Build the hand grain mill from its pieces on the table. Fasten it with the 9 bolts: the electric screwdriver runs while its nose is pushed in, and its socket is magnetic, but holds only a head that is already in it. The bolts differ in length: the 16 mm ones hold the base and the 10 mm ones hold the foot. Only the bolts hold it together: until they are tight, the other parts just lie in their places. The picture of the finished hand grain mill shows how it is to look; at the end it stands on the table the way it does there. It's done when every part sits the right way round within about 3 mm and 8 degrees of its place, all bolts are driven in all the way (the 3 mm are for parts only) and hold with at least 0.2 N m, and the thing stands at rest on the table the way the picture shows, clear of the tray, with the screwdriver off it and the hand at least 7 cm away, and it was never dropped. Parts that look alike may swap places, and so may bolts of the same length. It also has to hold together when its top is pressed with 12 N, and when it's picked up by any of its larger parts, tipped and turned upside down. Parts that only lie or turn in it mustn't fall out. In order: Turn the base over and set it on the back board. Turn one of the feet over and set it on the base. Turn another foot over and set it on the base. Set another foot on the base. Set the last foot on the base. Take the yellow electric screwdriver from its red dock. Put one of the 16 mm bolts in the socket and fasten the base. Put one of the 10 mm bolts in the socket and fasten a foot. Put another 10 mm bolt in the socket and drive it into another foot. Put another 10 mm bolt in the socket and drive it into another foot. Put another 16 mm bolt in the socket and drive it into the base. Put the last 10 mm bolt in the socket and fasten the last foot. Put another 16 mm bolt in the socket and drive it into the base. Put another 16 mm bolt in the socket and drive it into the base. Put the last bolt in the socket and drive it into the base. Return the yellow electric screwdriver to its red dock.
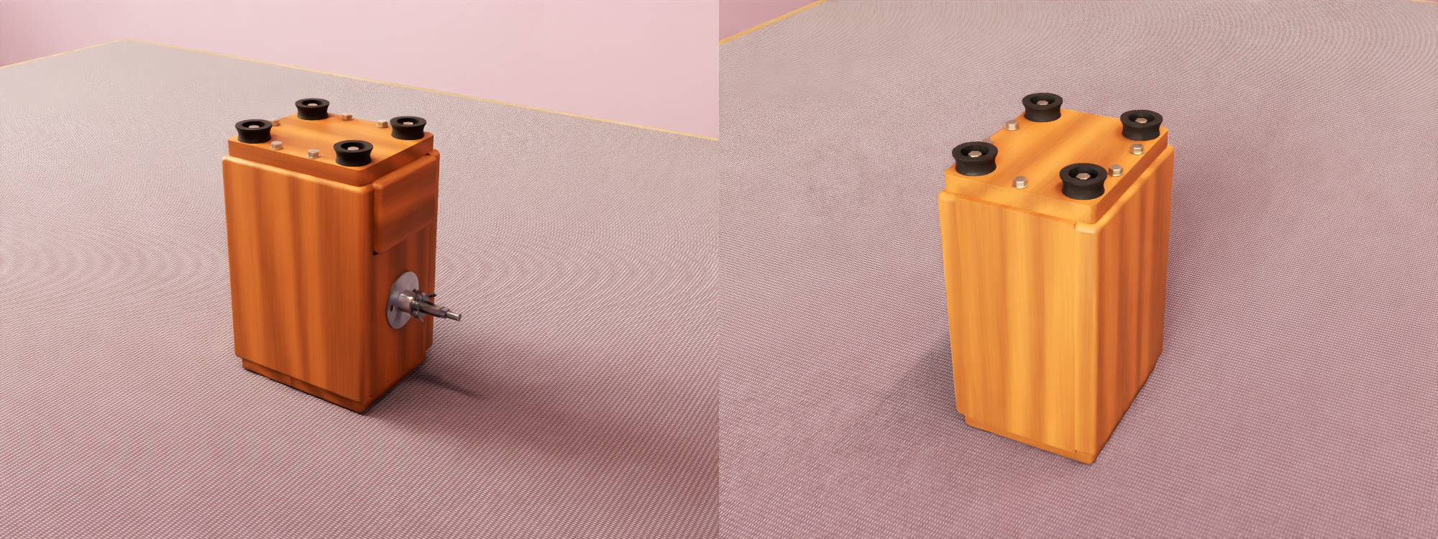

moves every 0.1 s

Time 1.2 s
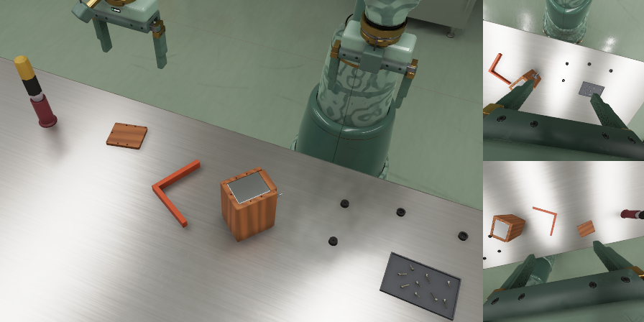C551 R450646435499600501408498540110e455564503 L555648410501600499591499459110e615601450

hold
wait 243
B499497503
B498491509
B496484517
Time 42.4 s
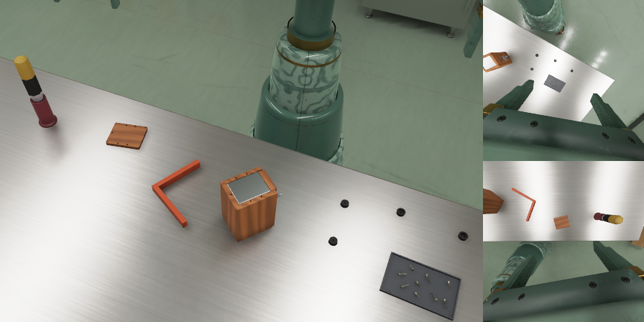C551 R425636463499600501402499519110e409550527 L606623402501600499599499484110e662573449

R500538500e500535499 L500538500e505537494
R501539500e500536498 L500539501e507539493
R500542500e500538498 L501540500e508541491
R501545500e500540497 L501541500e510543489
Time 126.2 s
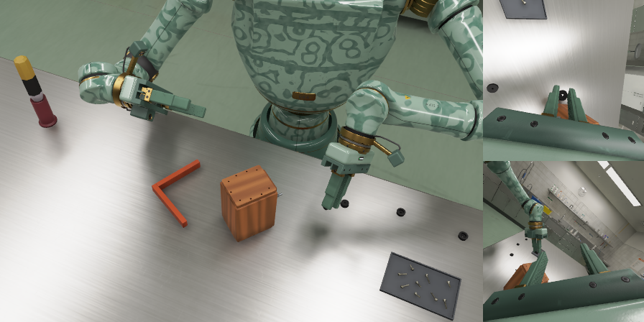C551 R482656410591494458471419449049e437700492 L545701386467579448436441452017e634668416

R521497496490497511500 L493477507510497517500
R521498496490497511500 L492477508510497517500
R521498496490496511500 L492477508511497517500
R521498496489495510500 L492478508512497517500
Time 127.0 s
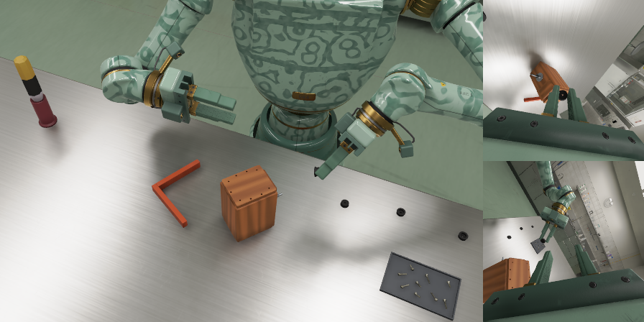C551 R499655406595511469503403474044e439696476 L538682393435569470470440426017e642665419

R521501497489494509500 L491477509515498515500
R521501498489494509500 L490477508515498514500
R521501497490494509500 L489478509515499514500
R521502497490494509500 L489478509515499513500
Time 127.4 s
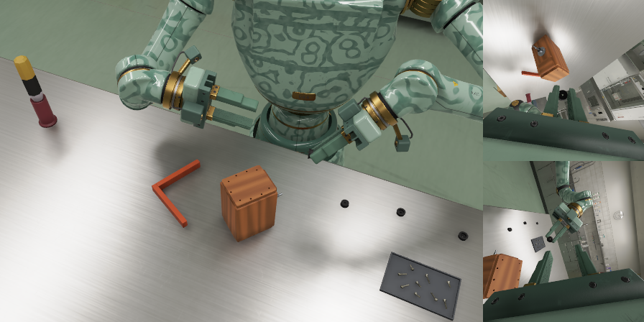C551 R508655404595519475517402490044e441695468 L534673397423561482483453413017e642665420

R520503497489494508500e512497481 L488478510516500513500
R519504498489493508500 L487478509516500512500
R518504498491493507500 L486481508516500511500
R515503499492495506500 L486483507515500510500
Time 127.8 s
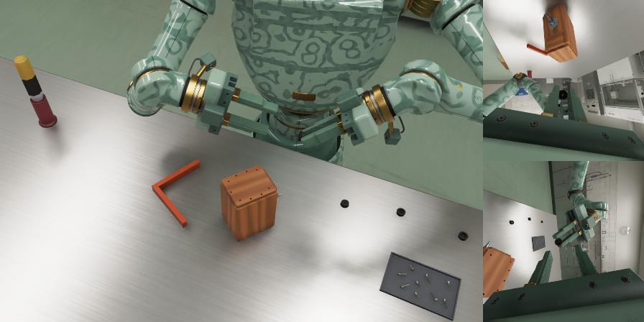C551 R516657403595527482528404506044e446693461 L528665400414550495489472405017e640665418

R512503500494496505500 L488487506512501508500
R508502500496497503500 L492491505508501506500
R504501500497498502500 L495495503505500504500
R502501500 L497498502
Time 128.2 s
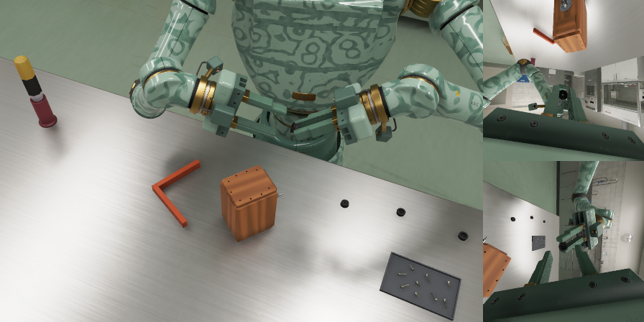C551 R519658402594530484532406513044e448692458 L525661401410544501491482402017e638667418

hold
hold
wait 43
R503501501
R507502501
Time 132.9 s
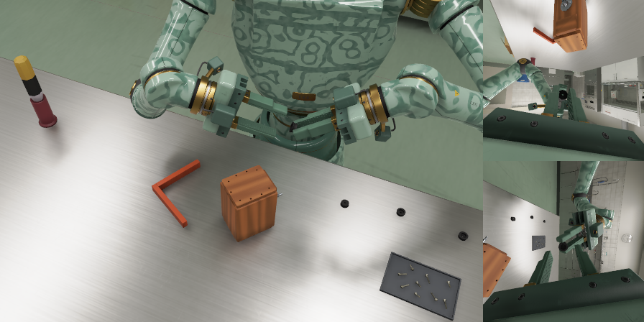C551 R519659402594530483532406513044e448692458 L525661402410544501491482402017e638667418

R511504500
R513504499
R512504499
R509502499
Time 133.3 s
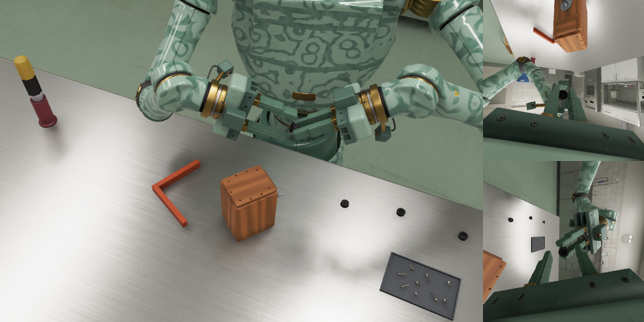C551 R524660402594530484532406513044e451694457 L525662402410544501491482402017e638667418

R505501500
hold
hold
R500499501500500500460
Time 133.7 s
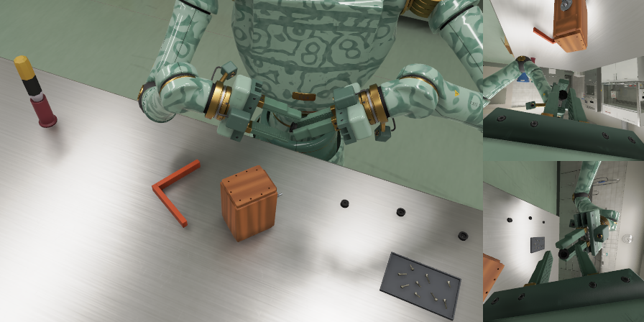C551 R525661402594530484532406513044e452694457 L525661402410544501491482402017e638667418

R500499501500500500460
R500500500500500500465
hold
hold
R500499501
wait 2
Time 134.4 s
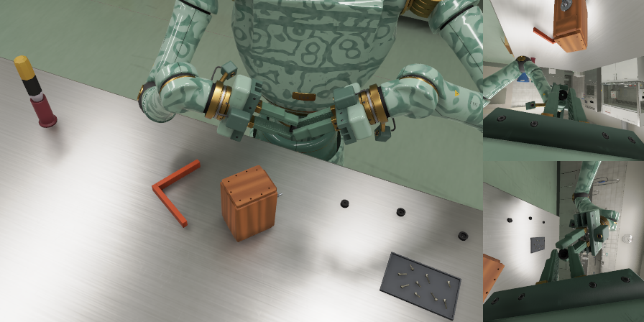C551 R525661402594530484532406512019e452694457 L525661402410544501491482402017e638667418

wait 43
L500499501500500500517
hold
hold
hold
L501500500
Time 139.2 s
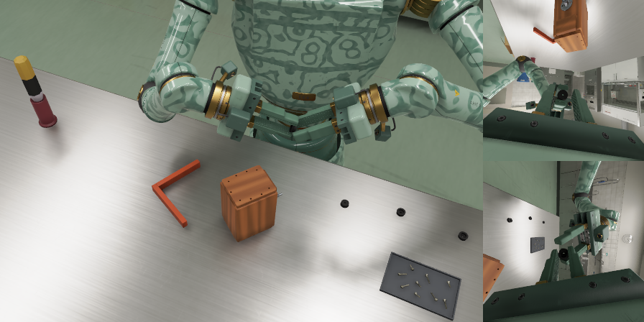C551 R525661402594530484532406512019e452694457 L525661402410544501491482402034e638667418

R500500500 L503501500
L507502500
R498500500500500503500 L512504499500500499500
R494501501501500505500e494493497 L517506499499500497500
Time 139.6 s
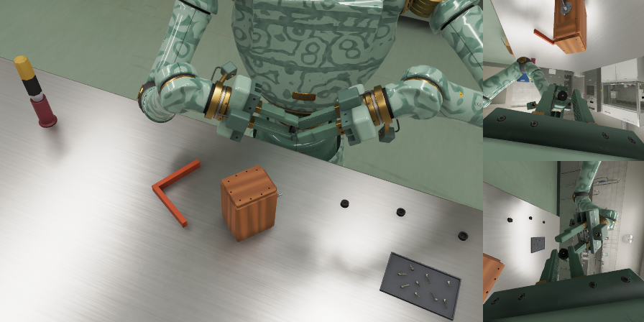C551 R525661402594531484533407512019e452694457 L528662401410544501491482402034e640667419

R490504501501500509500 L519510499497499494500
R486506500502500513500 L520514500494499491500
R484509500502500516500 L518518502493499487500
R482512500503500518500 L515520503492498484500
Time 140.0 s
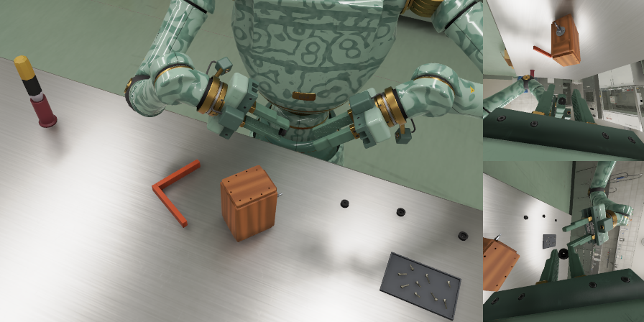C551 R520663402587547484549413510019e445687454 L536668401416555496489477403034e646664422

R481513500503500519500 L512521503491498483500
R480514499503500520500 L512522502491498482500
R481515499503500519500 L512521502492499482500
R481515498502500519500 L511520503492499482500
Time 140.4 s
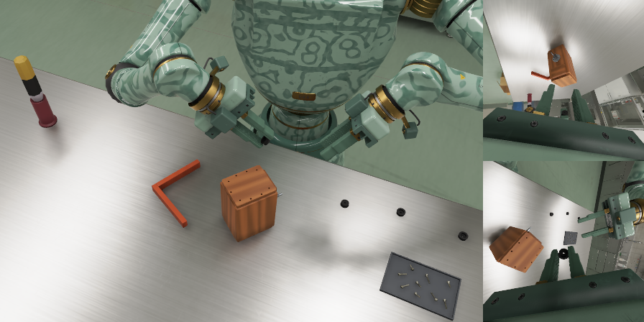C551 R512670401571569487570429506019e437676452 L540677402432572486485468407034e646660420

R482515499502499519500 L511521503492499482500
R483516499503500519500 L511521504492500482510
R483516498503500519500 L511521503493500481500
R483516498503500520500e499483491 L511521503494500481500
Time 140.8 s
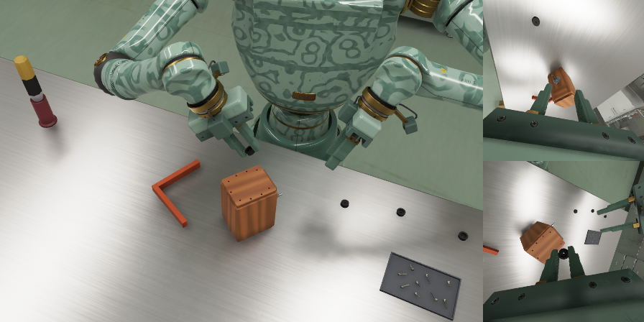C551 R504677401550586491587450504019e434667449 L545686403453585476476462411044e641656416

R483517499503500520500 L511521503494500481500
R485518499502500519500 L511521503494500481500
R486518499502500519500 L510520502495500481500
R488517500503500519500 L510520503496501481500
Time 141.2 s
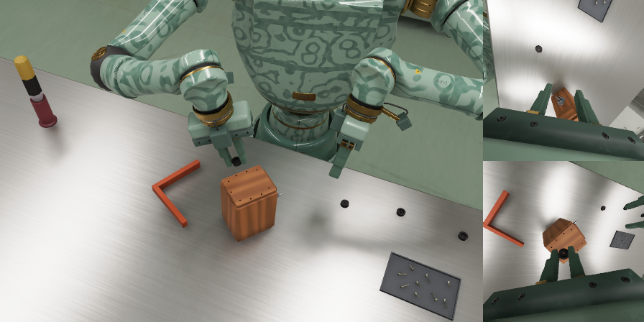C551 R497684400524597495597476502019e435661445 L549696404476592469466462414044e634653411

R490515500502500517500 L510520503496501481500
R493512500501500514500 L511520503496500481500
R495509501501500510500 L510520503496500480500
R497506501501500506500 L509519504497500480500
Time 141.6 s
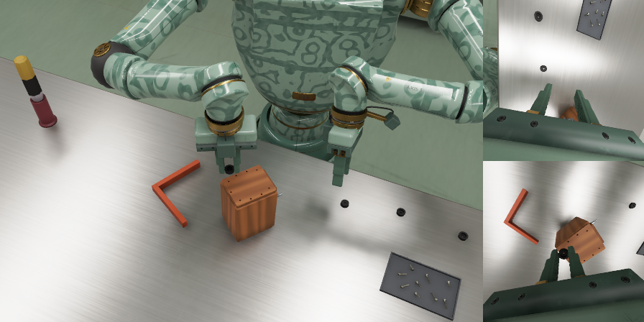C551 R494690400504600498600496501019e437656441 L554704405501593463456467416044e623649407

R498503501501500503500 L509520504498501480500e468496493
L509519503498500481500
L509520503499500481500
L508519503499500480500
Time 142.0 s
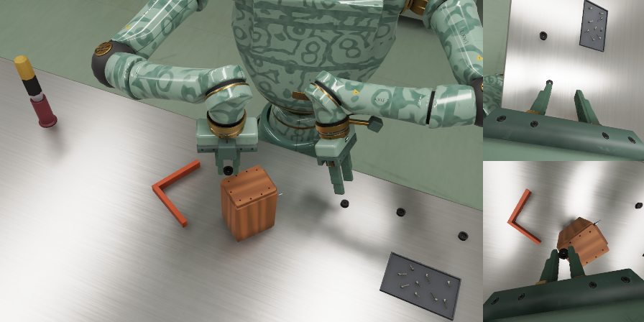C551 R494690400501600499600499501019e437655441 L557713406527588460448478418044e609648405

L507518503500500480500
L506518503500500481500
L505516502500500483500
L504513501500500486500
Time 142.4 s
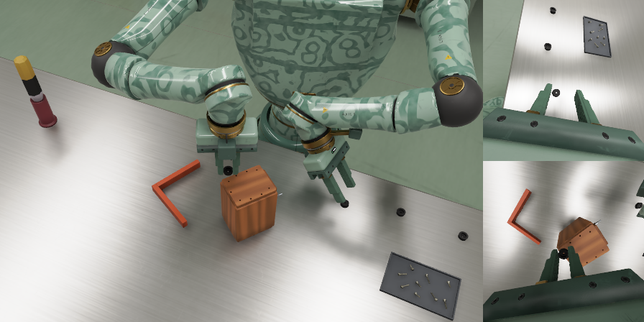C551 R493690400501600499600499501019e437655441 L560721406549577459444493418044e594647405

L503509501500499490500
L502506501500499494500
L501503501500500497500
L500501501
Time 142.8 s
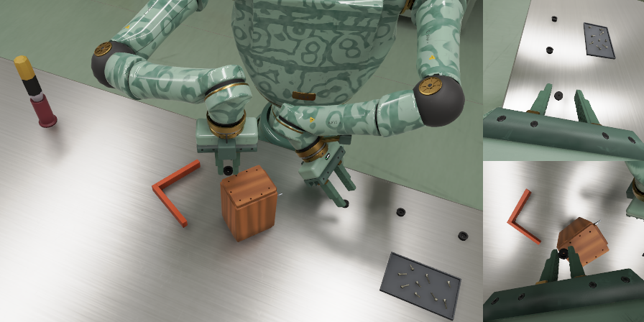C551 R494690400501600499600499501019e437655441 L561724406558571460444499417044e588649406

hold
hold
hold
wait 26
R501501498
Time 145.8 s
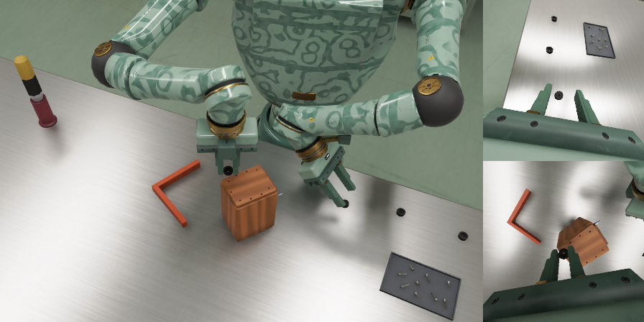C551 R493690400501600499600499501019e437655441 L561724406558571460444499417044e588649406

R501502497
R501506496
R500509497
R500510498
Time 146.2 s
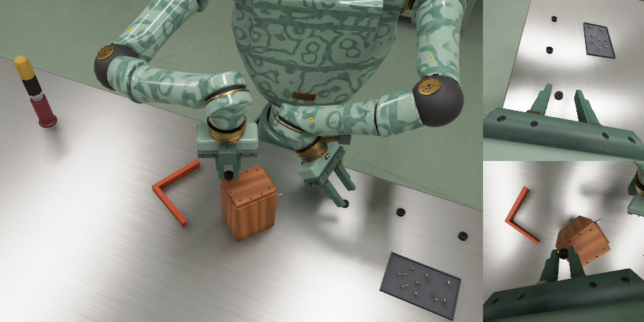C551 R494693399501600499600499501019e439657441 L561724406558571460444499417044e588649406

R500507499
R500505500
R500504501
hold
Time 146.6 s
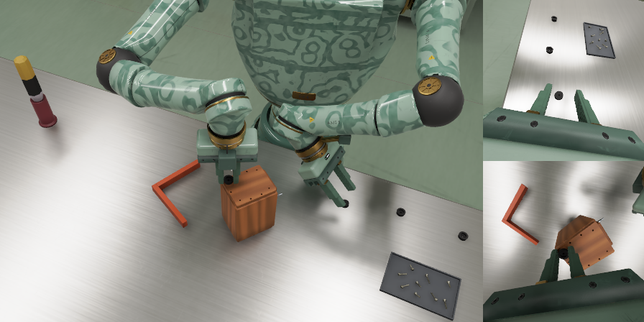C551 R494696398501600499600499501019e439660441 L561724406558571460444499417044e588649406

R500501500
hold
hold
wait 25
R500498501
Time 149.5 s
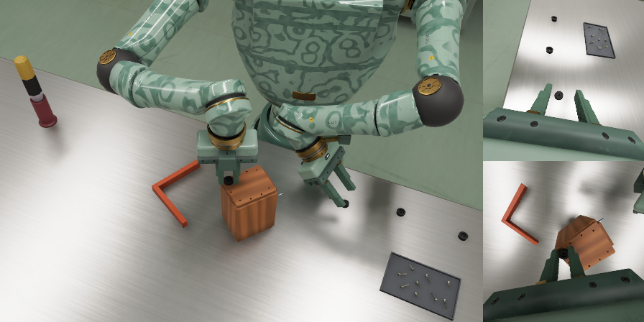C551 R494696398501600499600499501019e439660441 L561724406558571460444499417044e588649406

R500497501
hold
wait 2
R500500501
R500501501
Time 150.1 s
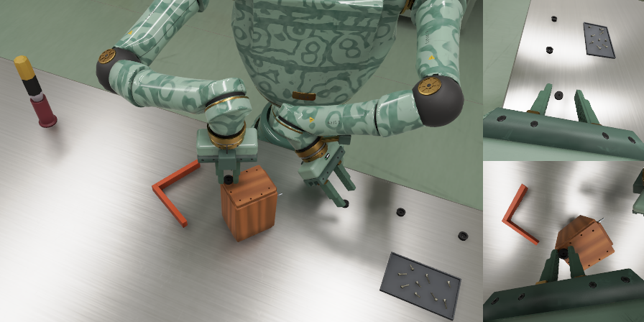C551 R493696398501600499600499501019e439659441 L561724406558571460444499417044e588649406

R500502501
hold
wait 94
R500500501500500501515
hold
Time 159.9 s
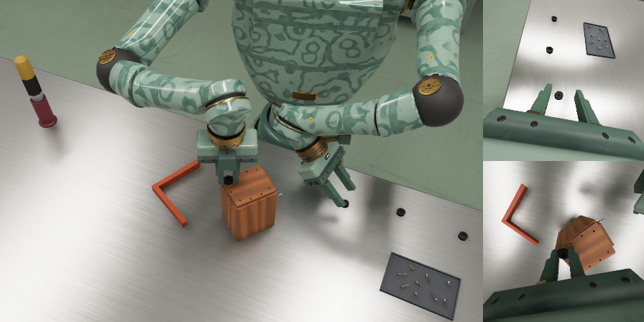C551 R493696398501600499600499501019e439660442 L561724406558571460444499417044e588649406

hold
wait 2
L502501501
R500498500 L504504501
R500493500 L504509501e505512500
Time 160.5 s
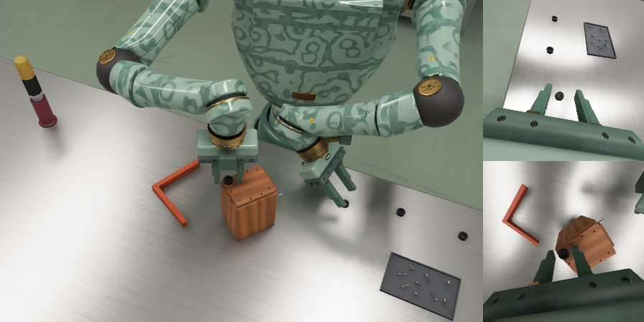C551 R493696398500600499600500501034e439660441 L562725407558571460444499417044e588649406

R500485500 L503513501
R500482501 L502514501
R501483501 L502511501
R501489501 L501507501
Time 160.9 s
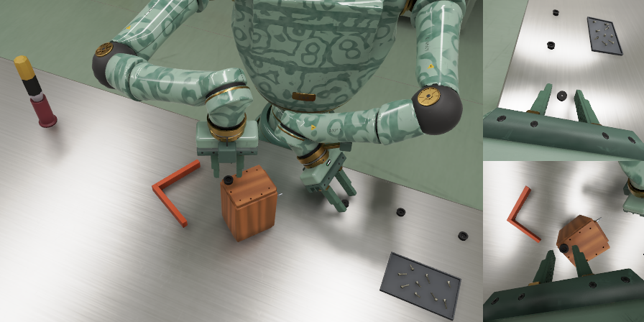C551 R493691398500600499600500501034e438654440 L562729407558571460444499417044e589655407

hold
hold
L500499500500500500460
L500499500500500500460
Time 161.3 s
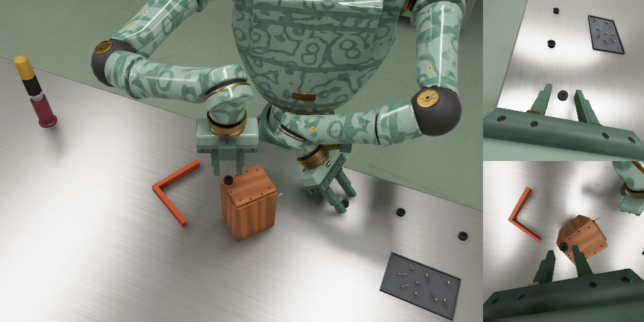C551 R493689398500600499600500501034e438653440 L563731407558571460444499417042e590655407

L500499500500500500460
L500500501500500500481
hold
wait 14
L500499500
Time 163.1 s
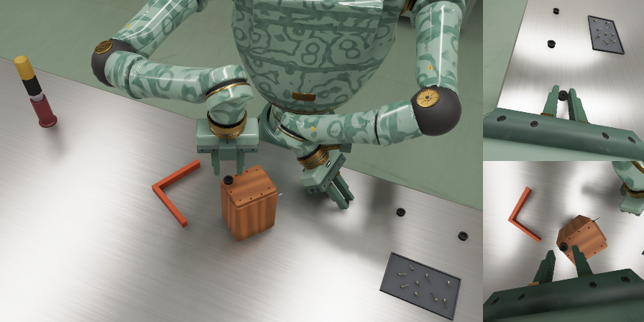C551 R494689398500600499600500501034e438653440 L563731407558571460444499417019e589655407

R500498501499500499500 L500496500500500501500
R500497501499500497500 L499492500500500503500
R501495501499500496500 L498487500500500506500
R502493500499500494500e498507504 L497483500500500509500
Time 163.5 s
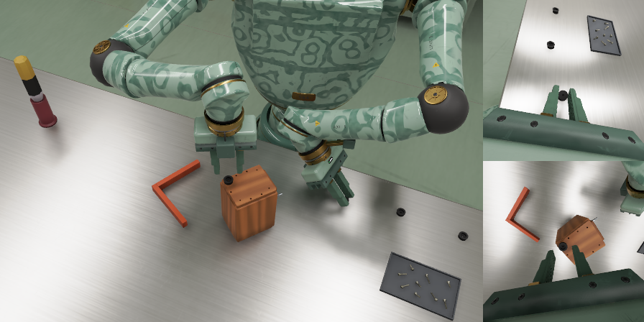C551 R494687399505600497600495501034e437654441 L562727407553574460444496417018e592653406

R502491501499500492500 L496479499500500514500
R503490502499500490500 L495477499500500517500
R504487502499500489500 L493476499500500519500e537496499
R505485501498500487500 L492476498500500519500
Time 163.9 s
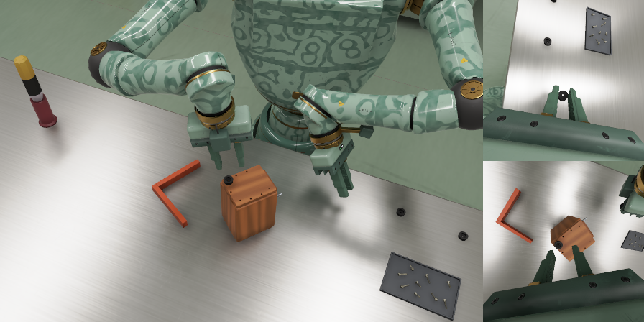C551 R495683399519598496598481502034e435657443 L559717406533586460446482417018e604649405

R505485502498500487500 L491477497501500519500
R505486503498500487500 L490477498501500519500
R506486503498500487500 L490477498502500520500
R506485503498500486510 L490477497502500520500
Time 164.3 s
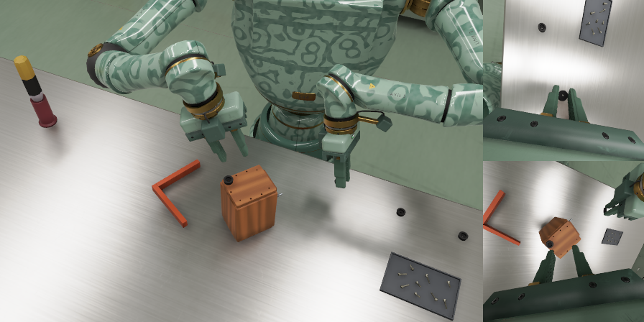C551 R498677400538592492593463503034e433661447 L555707405508592463453470417018e618649406

R507485503498500486500 L489477497503499519500
R507486503498500487500 L488477497503499519500
R507485503498500487500 L487476498504500520500
R508485503499500487500 L488476498504500520500
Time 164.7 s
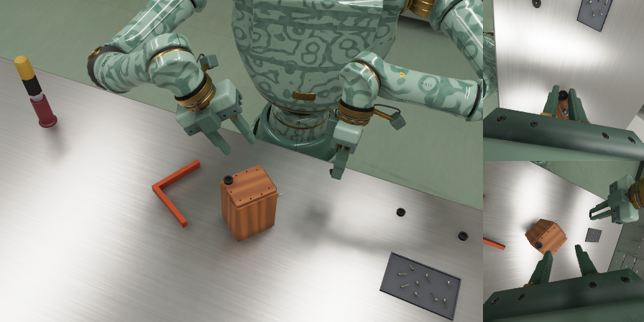C551 R500671401554583489584446504044e431665450 L550698404483593468463464415018e629651409

R509485503499500486500e503515505 L487476497504499519500
R509486503498500486500 L486476497505499519500
R509487503498500487500 L486476497506500519500e516511510
R510487504498500487500 L486475498506500519500
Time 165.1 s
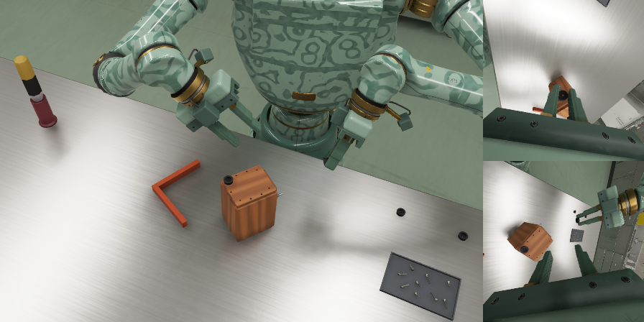C551 R504665402569571487572431506044e433671452 L544688403459587475474462411018e637654413

R512488504498500487500 L486475498506500519500
R513488503498500486500 L485475498507500519500
R514490503498499486500 L485476498508501519500
R515492502498500487500 L484476498508501519500
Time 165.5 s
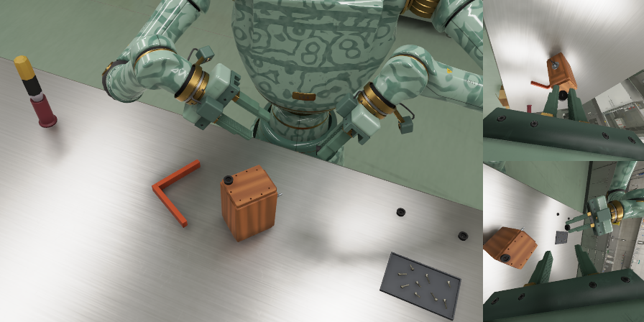C551 R510661403582556486557418509044e436677454 L538677402437576484483466407018e641657416

R515493502498500487500 L483476498508501518500
R514494501498500487500 L483476499508501518500
R513496501498500487500 L483477500509501518500
R513497501498500489500 L482478500509502517500
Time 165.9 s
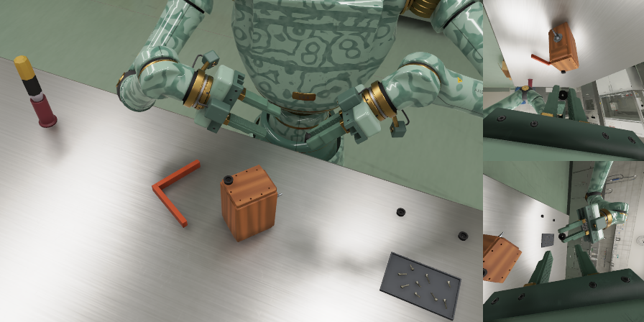C551 R516659403590540484542410511044e442686456 L531667401419559494489475404018e641662418

R511498500499500491500 L483480500508502516500
R508498500499500493500 L485484501507501513500
R505499500499500495500 L489489501505501509500
R503499500499500497500 L492493501503501506500
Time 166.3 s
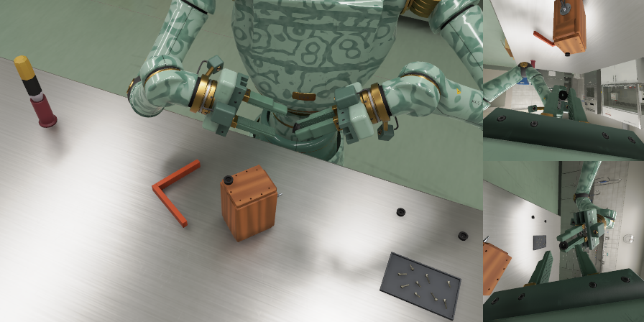C551 R519658403594531483533407513044e446691458 L526662401411545501490482402018e638666418

R502500500500500498500 L496497501
hold
hold
hold
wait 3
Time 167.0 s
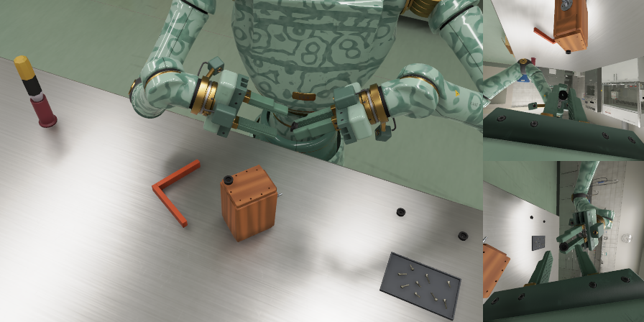C551 R519658402594530484532406513044e447692458 L525661402410544501490483402018e638667418

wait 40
R503500501
R506501500e507503498
R511502500
R513503499
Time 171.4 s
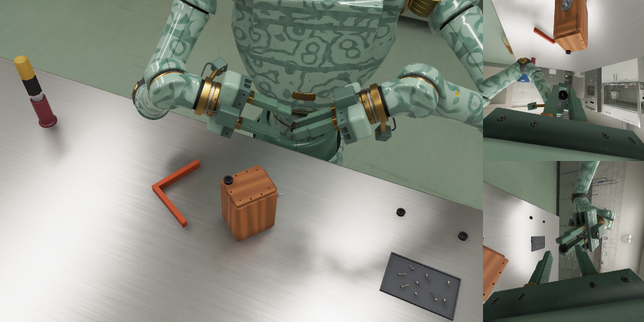C551 R521659402594530484532406512044e450693457 L525661402410544501490483402018e638667418

R512504499
R510503499
hold
hold
